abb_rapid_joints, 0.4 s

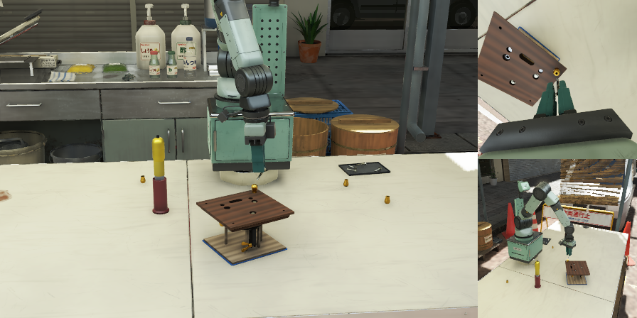R joints 26 35 30 123 -28 28 -50, 403 -19 179, 3 7 -100, -97 26 -1, 11. Camera 1838 -210 707, -94 9 -33, 9 100 1
MoveAbsJ [25.6,34.6,30.4,122.6,-27.6,28.0,-50.3], vmax, fine, tool0;
g_MoveTo 10.7;

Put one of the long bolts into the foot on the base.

MoveAbsJ [25.8,35.2,29.7,122.9,-28.3,27.0,-50.5], vmax, fine, tool0;
g_MoveTo 0.0;
